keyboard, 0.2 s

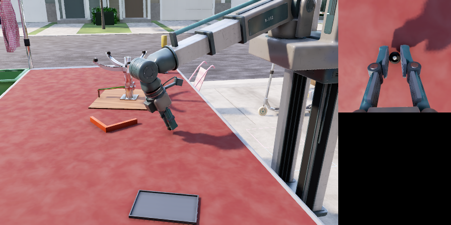R 6 418 970, 37 89 25, 56 0 -83, 18. Base. Camera 456, 0 36 93, 100 0 0

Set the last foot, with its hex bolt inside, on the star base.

> d1 r8 x4
